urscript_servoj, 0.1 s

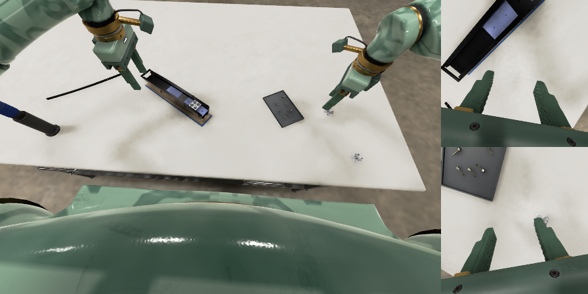R joints 106 61 -105 102 -118 94 -46, 506 -335 93, -1 1 -100, 85 -52 -1, 54. L joints 86 53 -68 107 128 -127 6, 502 269 151, 0 0 -100, -100 0 0, 56. Torso joints 236. Base. Camera 167 4 483, 36 2 -93, 7 -100 0
servoj([1.8562, 1.0581, -1.8246, 1.7745, -2.0617, 1.6426, -0.8083]) # right
rq_move(131) # right
servoj([1.5026, 0.9175, -1.1800, 1.8649, 2.2331, -2.2133, 0.1127]) # left
rq_move(125) # left
set_torso([0.236])
set_base([0.000, 0.000, 0.0000])

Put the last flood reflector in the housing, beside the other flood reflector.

servoj([1.7784, 1.0754, -1.8023, 1.6531, -2.0682, 1.5838, -0.6255]) # right
servoj([1.5030, 0.9174, -1.1807, 1.8652, 2.2335, -2.2136, 0.1139]) # left
set_base([0.000, 0.000, -0.0001])
